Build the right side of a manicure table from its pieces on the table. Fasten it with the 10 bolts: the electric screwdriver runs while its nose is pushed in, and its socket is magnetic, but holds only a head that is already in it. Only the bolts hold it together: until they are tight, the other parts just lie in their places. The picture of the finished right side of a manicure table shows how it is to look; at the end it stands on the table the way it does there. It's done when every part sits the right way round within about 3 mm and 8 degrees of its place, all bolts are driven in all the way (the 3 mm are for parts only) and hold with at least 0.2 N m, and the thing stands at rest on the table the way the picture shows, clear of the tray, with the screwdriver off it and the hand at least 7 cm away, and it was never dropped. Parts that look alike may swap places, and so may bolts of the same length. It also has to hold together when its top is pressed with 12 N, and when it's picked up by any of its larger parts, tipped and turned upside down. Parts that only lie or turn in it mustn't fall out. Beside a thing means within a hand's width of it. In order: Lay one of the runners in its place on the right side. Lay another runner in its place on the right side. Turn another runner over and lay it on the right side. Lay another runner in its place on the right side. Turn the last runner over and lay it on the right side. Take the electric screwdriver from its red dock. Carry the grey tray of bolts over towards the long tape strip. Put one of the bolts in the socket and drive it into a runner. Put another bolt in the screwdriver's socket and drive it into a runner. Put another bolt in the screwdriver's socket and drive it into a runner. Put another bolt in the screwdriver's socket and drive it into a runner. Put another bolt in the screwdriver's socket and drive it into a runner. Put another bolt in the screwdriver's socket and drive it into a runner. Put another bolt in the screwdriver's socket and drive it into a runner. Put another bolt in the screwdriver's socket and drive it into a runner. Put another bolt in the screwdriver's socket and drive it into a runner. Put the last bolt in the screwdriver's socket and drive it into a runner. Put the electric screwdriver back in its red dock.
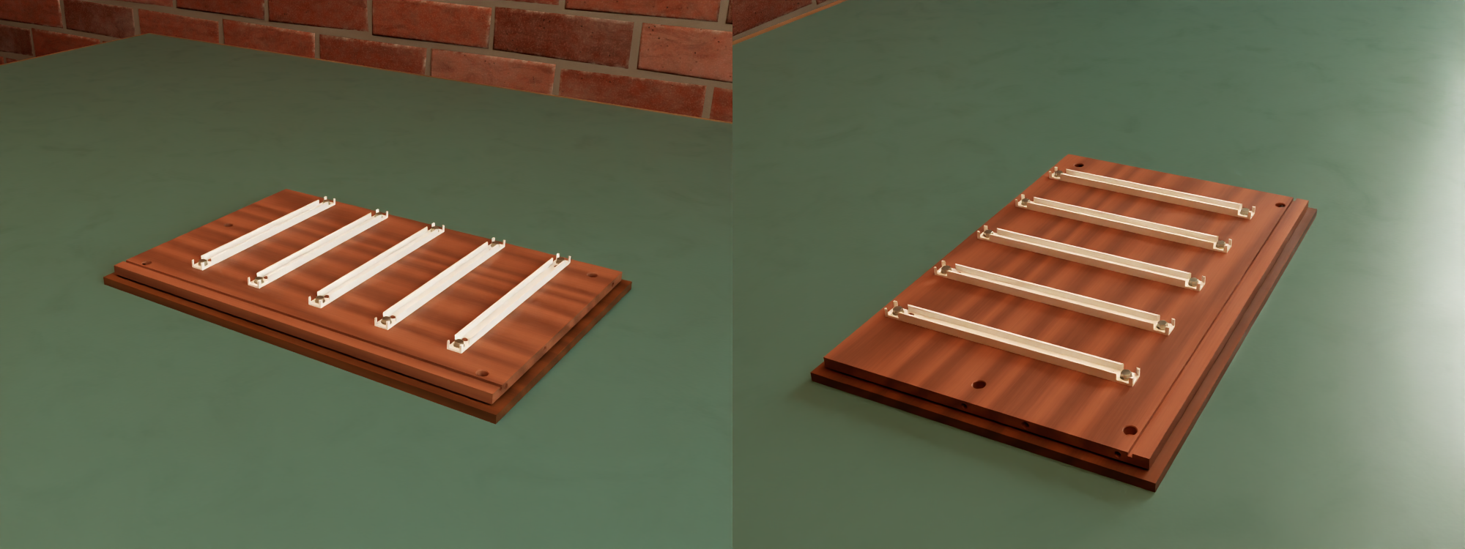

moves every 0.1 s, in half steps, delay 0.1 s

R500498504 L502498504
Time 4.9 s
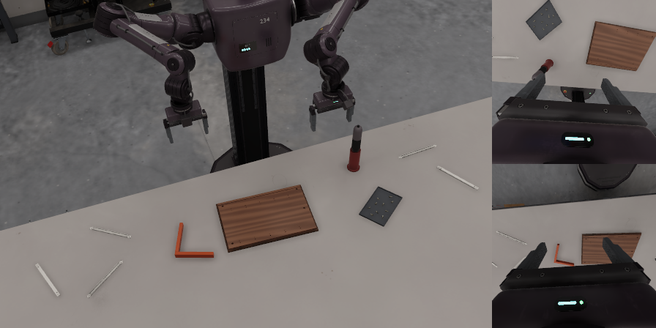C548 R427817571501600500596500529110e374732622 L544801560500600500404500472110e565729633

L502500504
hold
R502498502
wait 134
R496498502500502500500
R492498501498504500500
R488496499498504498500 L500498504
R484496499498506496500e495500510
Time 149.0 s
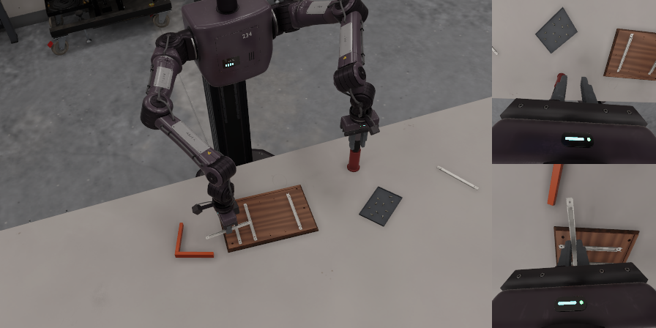C548 R457874514501600500471501596009e407779565 L566825557500600500403500477026e563744632

R547498530500572500500e532502499
R542500529500572500500e536498499
R546496528500574500500e540494501 Le491508493
R547498530500574500500
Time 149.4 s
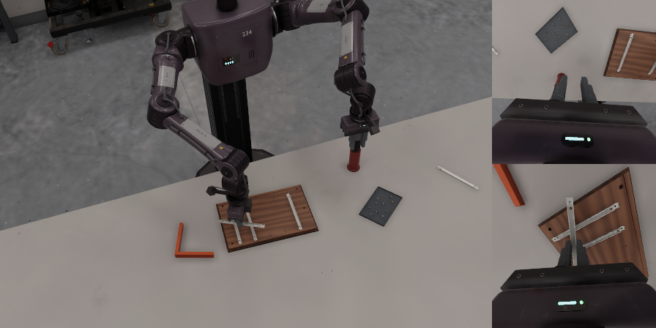C548 R467873521501600500527500596009e412779565 L566824557501600500403500477026e564743632

R547498532500574500500e538504501
R549494532500574500500e540494503 Le491504493
R547496532500574500500e542498503
R543498531500570500500
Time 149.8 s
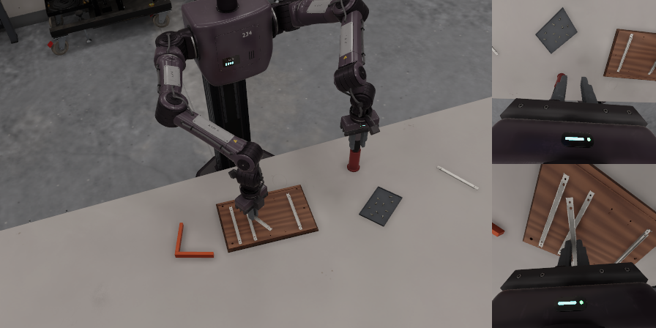C548 R479874528500600499575500567009e419778565 L566825557500600500403500477026e564744632

R538500525500562498500e537500505
R528510522500550500500 Le491510491
R517514513500534500500e524512504
R507520509500520500500 Le489512493
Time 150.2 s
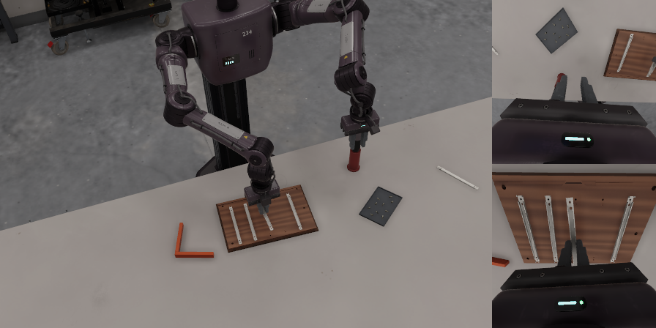C548 R487875533500600500596500529009e425779566 L566825557500600500403500477026e564743632

R502514502
R498518504
R496518504
R498508500
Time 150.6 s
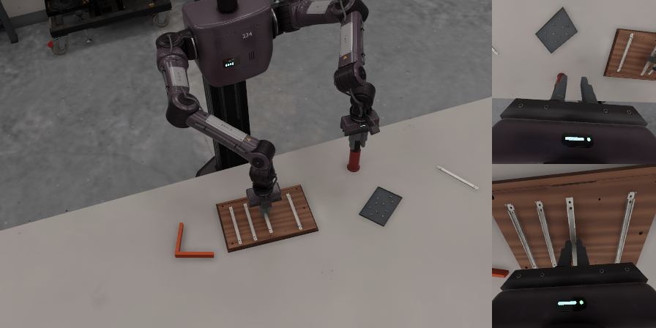C548 R487879533500600499597500523009e427781567 L566825557500600500403500477026e564744632

R498504502
hold
hold
hold
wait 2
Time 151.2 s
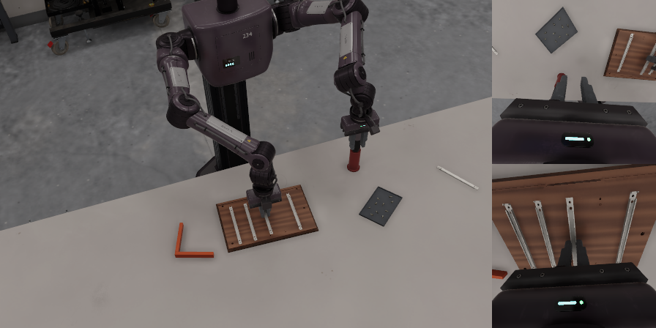C548 R487880533500600499597500523009e428782567 L566825557500600500403500477026e563744632

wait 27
R498500502
R496502502
R496502502
R496504502
R496508502
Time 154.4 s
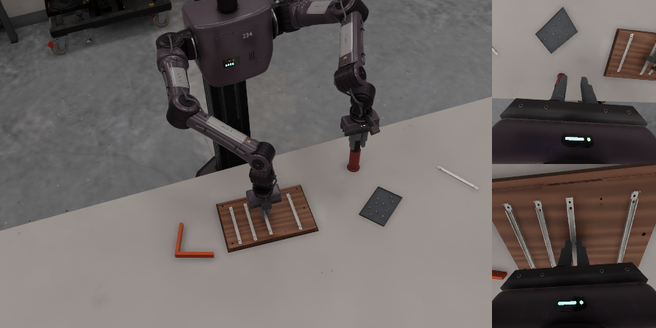C548 R487881533500600499597500523009e427782567 L566825557500600500403500477026e563744632

R496508502500502498500
R496508502
R496506502
R496504502
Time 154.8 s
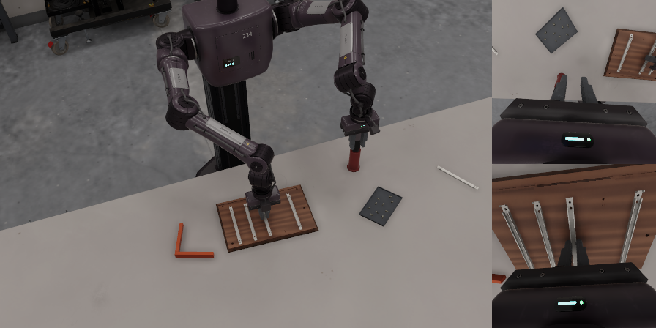C548 R487883533501600500597499523009e427783567 L566825557500600500403500477026e563744632

R498504502
R498504502
R498502502
R496502502
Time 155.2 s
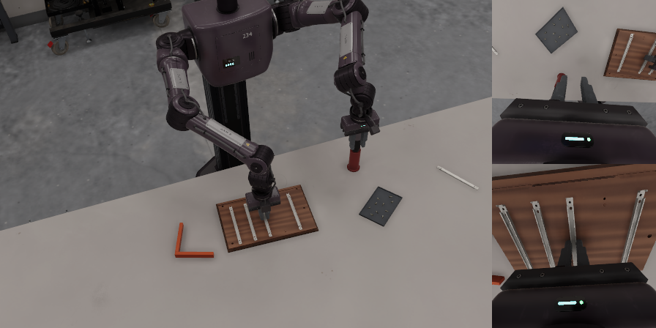C548 R487884533501600499597499523009e427784567 L566825557500600500403500477026e563744632

R496504502
hold
R496504502
hold
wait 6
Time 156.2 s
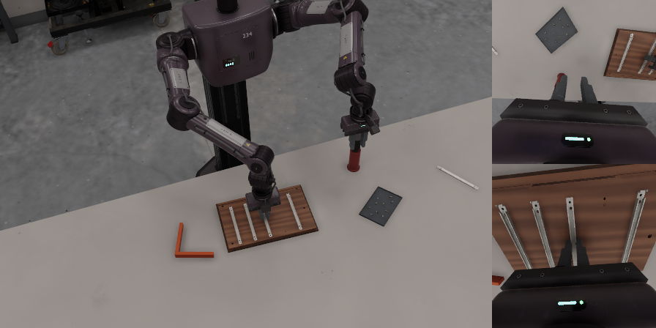C548 R487884533501600500597499523009e427784567 L566825557500600500403500477026e563744632

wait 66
R498500502500500500517
hold
hold
hold
hold
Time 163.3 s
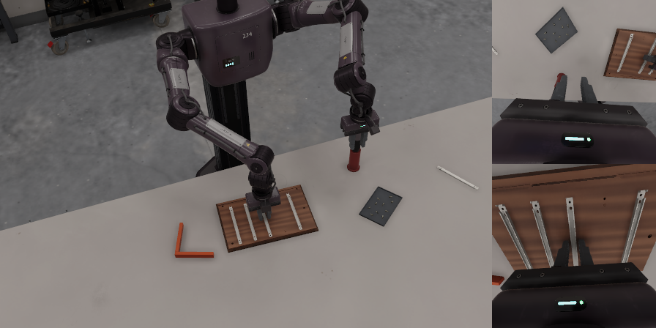C548 R487884533501600500597499523025e427784567 L566825557500600500403500477026e563744632

R498498502
hold
R498494502
R498490500
R498478500
R498462502
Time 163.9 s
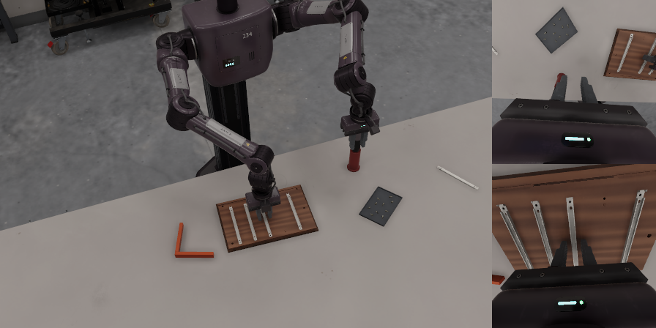C548 R487883533501600499597499523026e427784567 L566825557500600500403500477026e563744632

R500454504
R498454504
R498464502
R498476502
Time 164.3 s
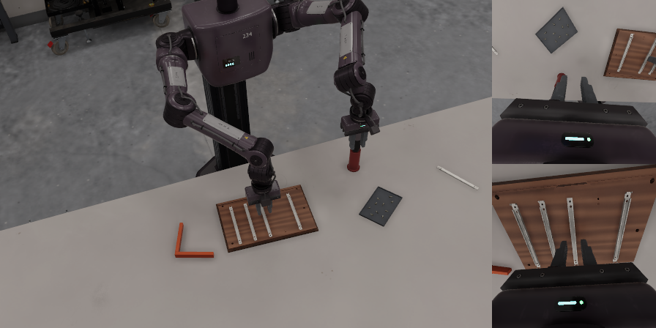C548 R487874533501600499597499523026e425779566 L566825557500600500403500477026e563744632

R498488504
R498494502
hold
hold
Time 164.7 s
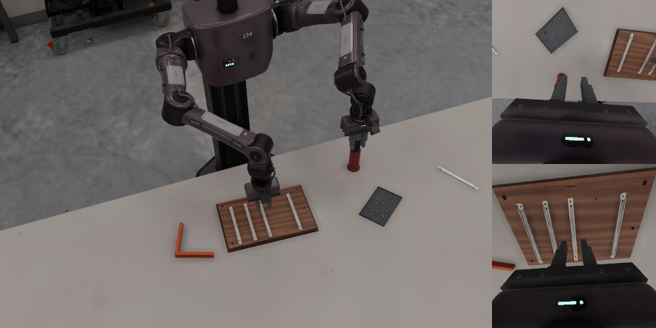C548 R487871533501600500597499523026e424778566 L566825557500600500403500477026e563744632

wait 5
B499505496
B498514489
B497524480
B497534472
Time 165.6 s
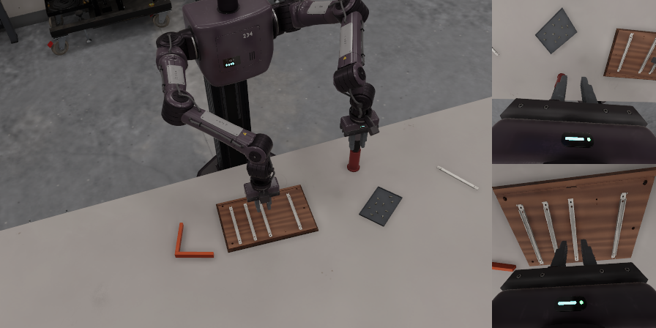C548 R486871533501600500598499521026e425778568 L566825556501600500402501479026e565744632

B496543466
B495550460
B495554456
B495558453
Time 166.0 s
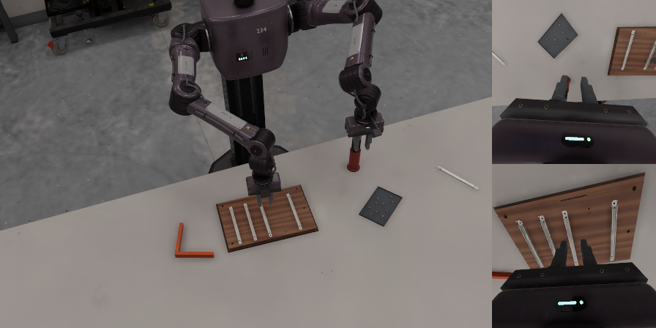C548 R488871540501600499599499511026e430778580 L570825554500600500401500489026e576744629

B495560451
B496559451
B496557453
B495554457
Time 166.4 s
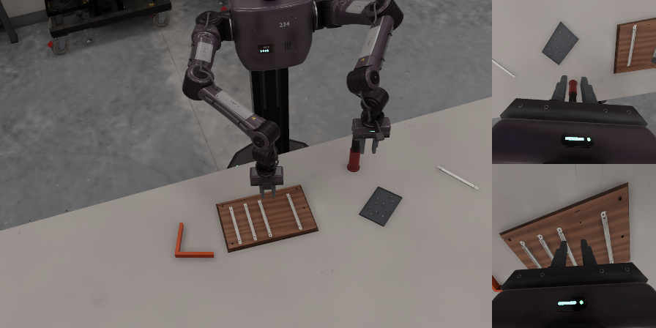C548 R491871548501600499600499496026e440778596 L574825550500600500400500504026e592744623

B495548461
B496540467
B497532473
B498522481
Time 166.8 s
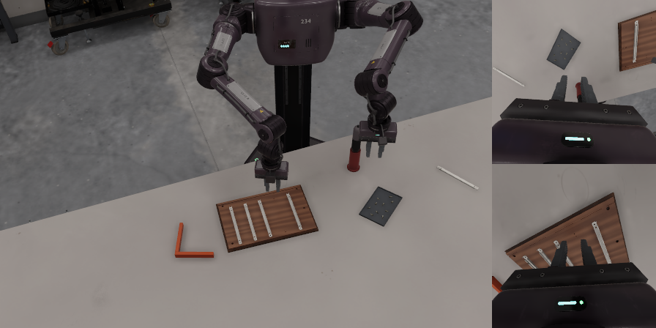C548 R496871554501600499599499484026e450778609 L578825546500600500401500516026e604744617

B499512490
hold
hold
hold
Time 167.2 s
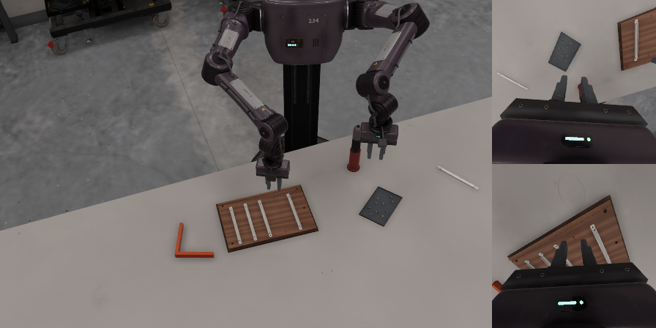C548 R496871556501600499598499480026e453778612 L578825545500600500402500520026e607744614

hold
hold
hold
hold
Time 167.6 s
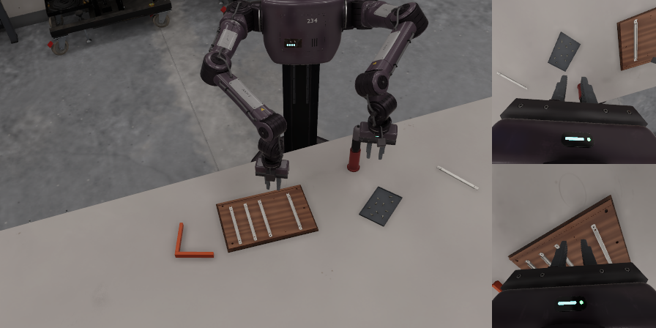C548 R496871556501600499598499480026e453778612 L578825545500600500402500520026e607744614

hold
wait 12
L500498504500500500530
L506502505500498500500
L517508509500494500500
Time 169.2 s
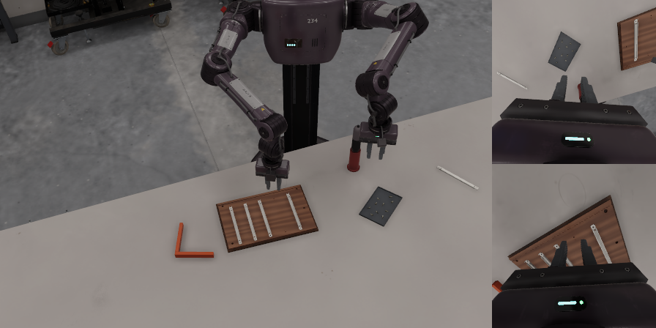C548 R496871556501600499598499480026e453778612 L578825545500600500402500520026e607744614

L535518513500488500500
L554526518500482500500
L568532523500478500500
L577536528500476500500
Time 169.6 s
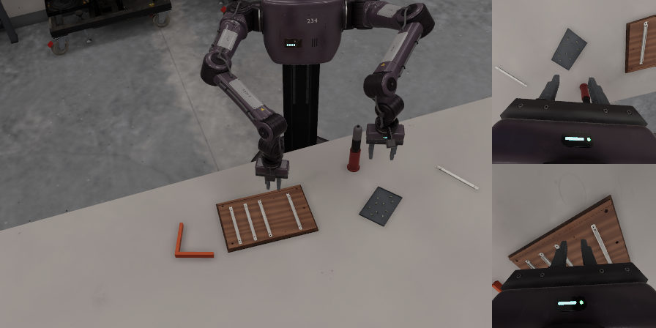C548 R496871556501600499598499480026e453778612 L586829547500600500401500511056e614746616

L581538530500474500500
L583538529500472500500e550520524
L581538528500472500500
L578538526500472500500
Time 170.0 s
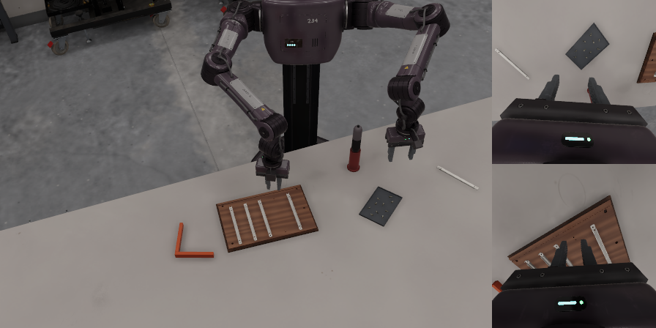C548 R496871556501600499598499480026e453778612 L604837552500600500400500491056e628751622

L578540526500474500500
L580538526500474498500
L581538528500472498500e530520524
L579538530500472500500
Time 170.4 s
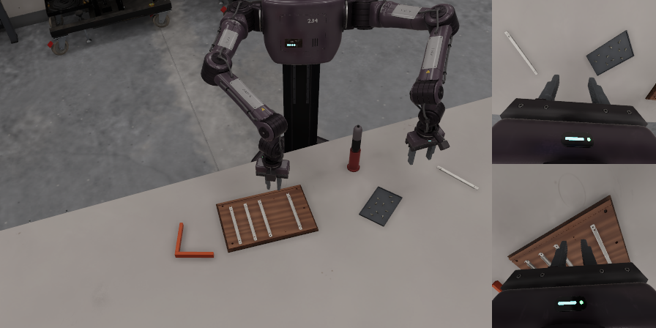C548 R496871556501600499598499480026e453778612 L622847558500600500405500470056e638757628

L579536528498474500500e530534524
L581538528500472500500
L582538525500472498500
L580536524500474498500e517534513
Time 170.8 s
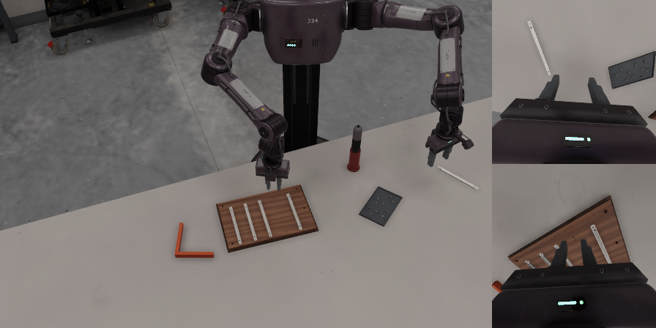C548 R496871556501600499598499480026e453778612 L641856563500600500413500450056e646763635

L576540526500474500500
L572546526500476500500
L558544521498482498500e504534502
L537540515498486498500
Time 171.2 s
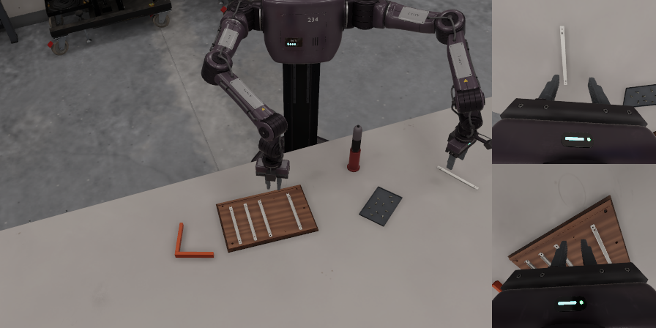C548 R496871556501600499598499480026e453777612 L658866568500600500425500434056e649770638

L521532510500492500500
L506520505500498500500
L500508502
hold
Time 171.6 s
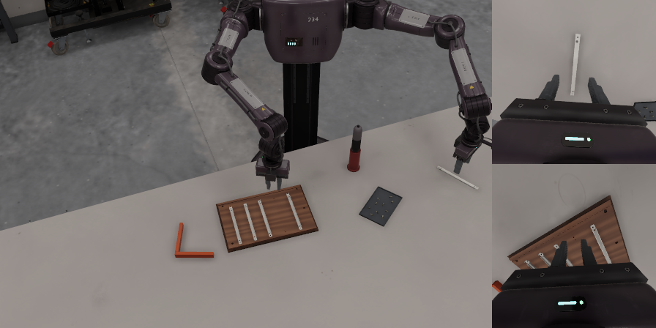C548 R496871556501600499598499480026e453777612 L664873570500600500430500429056e650774638

hold
hold
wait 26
L498500502500500500466
L502504500
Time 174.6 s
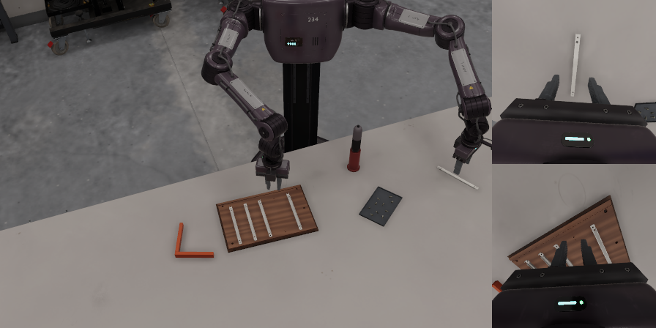C548 R496871556501600499598499480026e453777612 L665874570500600500429500429056e650775638

L505510494
L511520487
L515528483
L516530481
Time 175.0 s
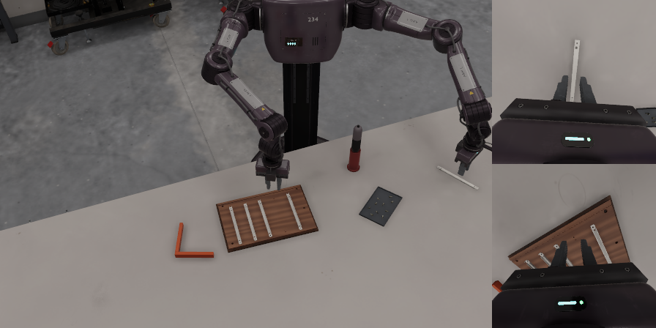C548 R496871556501600499598499480026e453777612 L667878568500600500429500429022e647776635

L515530483
L509528491
L504522498
L500514502
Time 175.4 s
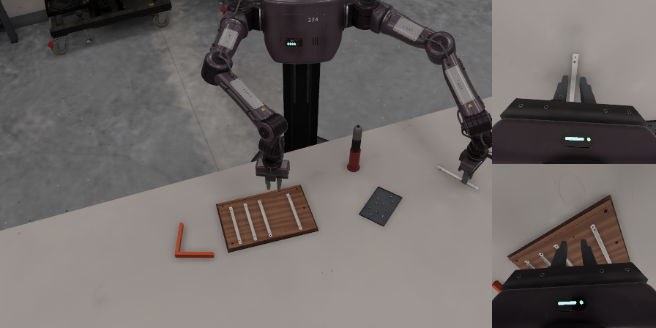C548 R496871556501600499598499480026e453777612 L670885564500600500429500429022e641782628

L498508504
L496506504
L498504502
L498500502500498500500
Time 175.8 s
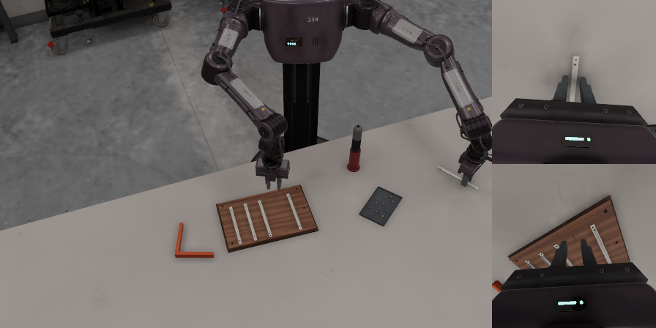C548 R496871556501600499598499480026e453777612 L670887564500600500429500429022e640784627

L498500504
hold
L496498504
L496496504500500498478
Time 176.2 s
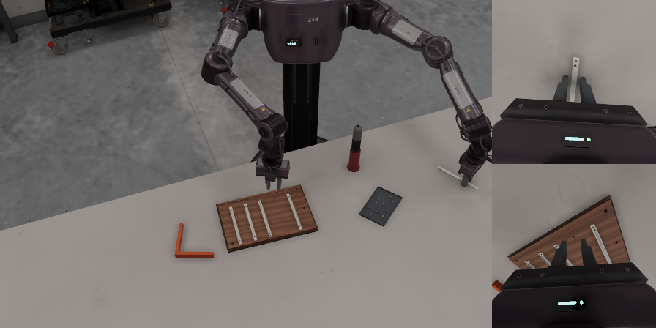C548 R496871556501600499598499480026e453777612 L670888564500600500430500429022e639785626

hold
hold
hold
hold
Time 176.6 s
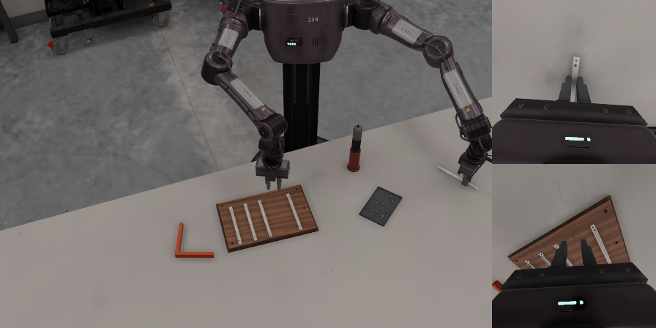C548 R496871556501600499598499480026e453777612 L670888564501600500430501429010e640785626

L496498504
hold
hold
hold
L498498502498500500500
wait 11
L498494504
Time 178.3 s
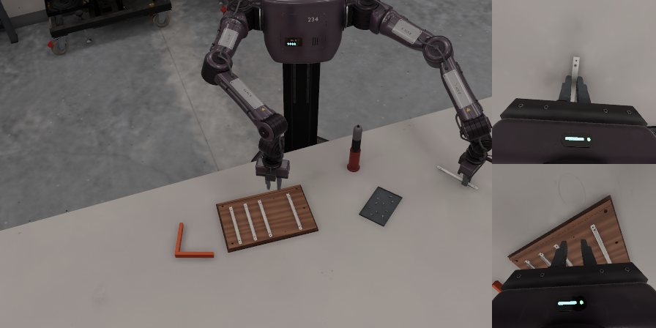C548 R496871556501600499598499480026e453777612 L670888564500600500430500429009e640785626

L498486504
L498474504
L496462504
L496452504
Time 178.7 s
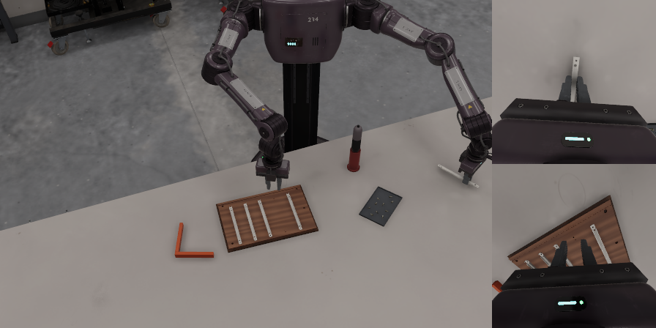C548 R496871556501600499598499480026e453777612 L670884564501600499430500429009e641783627

L496450504
L498458504
L498472504
L496484504
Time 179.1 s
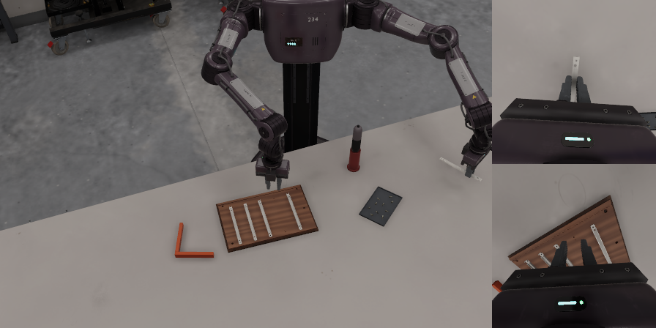C548 R496871556501600499598499480026e453777612 L670875564501600499430500429009e644778630

hold
hold
hold
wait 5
B500499505
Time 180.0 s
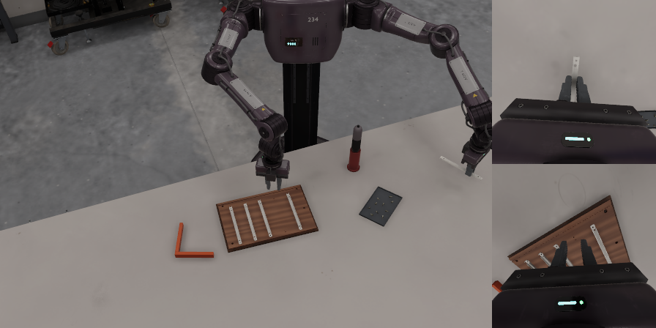C548 R496871556501600499598499480026e453777612 L670874564500600500430500429009e644777630

B501497518
B501494535
B501492550
B502491559
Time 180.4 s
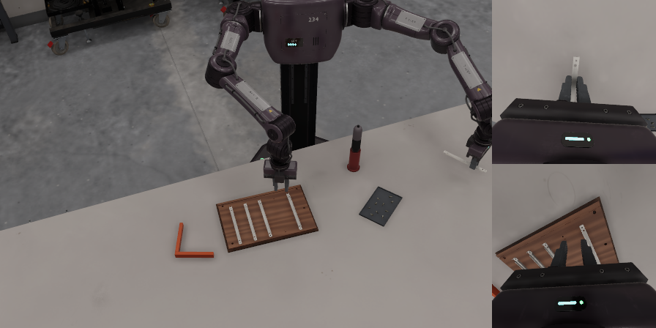C548 R505871553501600499599499488026e457777607 L678874575501600500436500423009e646777636

B503490563
B502490561
B502491554
B502493543
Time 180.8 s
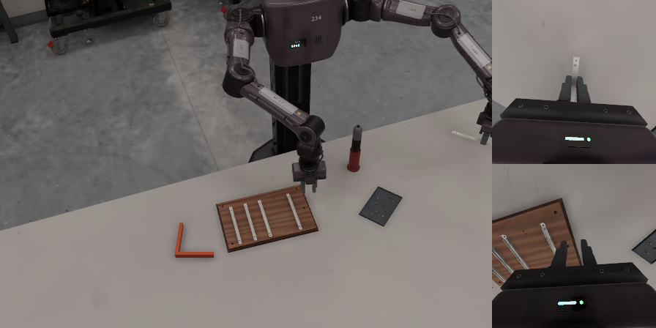C548 R529871550501600499600499507026e471777594 L695874604500600500451500413009e652777659

B501496529
hold
hold
hold
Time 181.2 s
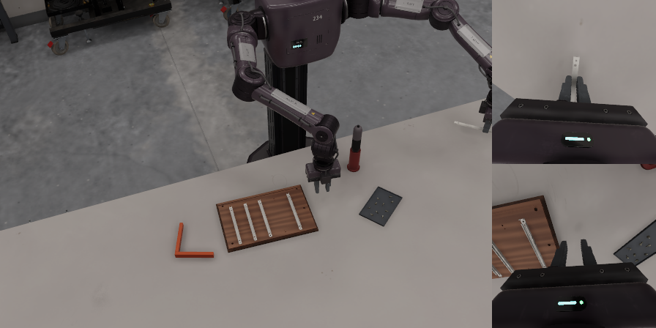C548 R538871550501600499599499514026e479777589 L699874616500600499458500409009e653777670

hold
hold
hold
hold
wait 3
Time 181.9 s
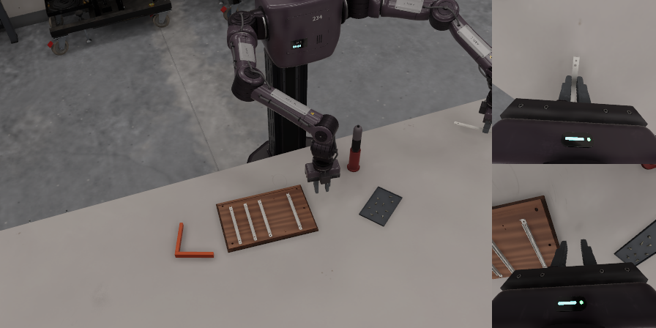C548 R538871550501600499599499514026e479777589 L699874615501600500457500410009e653777669

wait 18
R496496504500498498530 L494496502500502500500
R497490508502494494500 L484490501498508504500
R493480513503486488500 L470480500497514508500
R488464521504476478500 L450468500493526517500
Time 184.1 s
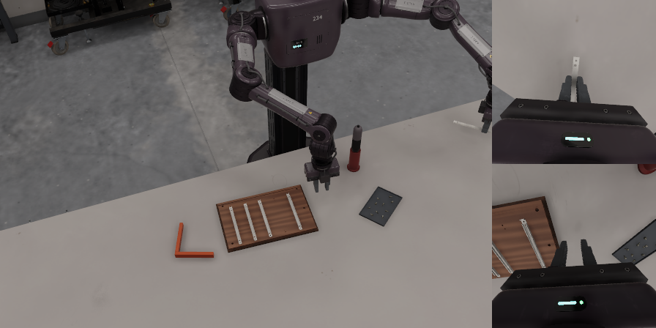C548 R538870551504600500598496517026e477777589 L697873615498600499454498411009e653777670

R484450527503466468500 L434456497490536523500
R483438534503458460500 L417448497486544525500
R483430540500454454500 L409442495480550530500
R483426541496454452500 L409440497478552530500
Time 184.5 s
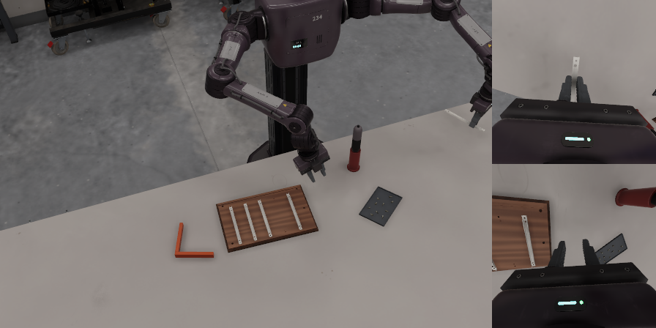C548 R535858557529595507585471543040e457774591 L682864614480598493431481430009e655773677

R483426543494454452500e405494542 L409440497474550530500
R483428541490456451500 L407440498470548529500e504488526
R483428543488460449500e420508551 L408438500468548527500
R488432545484462447500 L405438498464546527500e502490526
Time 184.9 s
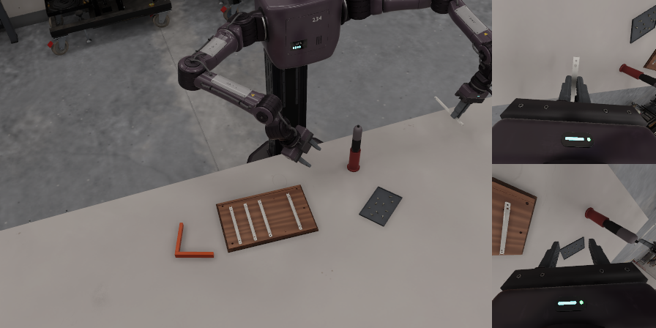C548 R531841566558580515550450570056e434772601 L662850613456589486418454467009e656771686

R492444549480464447500 L404442500462544527500
R502448550478468446500 L403436496460542523500
R511458555476472446500 L405442496460538521500
R517462559471476444500 L403448492460534521500
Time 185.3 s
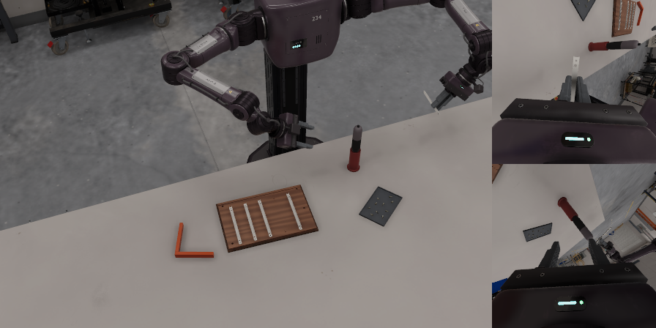C548 R531829577581554523508451587056e419776613 L641837612435573480424436511009e657771694

R519466561471480444500 L401456492460532521500
R517468561469484444500 L401462494459526519500
R515470559469488444500 L401468494461522517500
R514472553472492450500 L399474494461520515500
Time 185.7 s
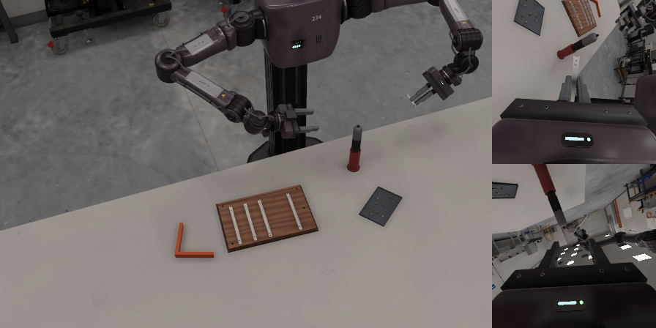C548 R535822590594522526479477595056e412781622 L619828610421556477440435547009e657774702

R512478543477494460500 L397476492461518515500
R506486528484498471500 L399474488461516515500
R503492518491500483500 L401474486461514515500
L401472488459512515500
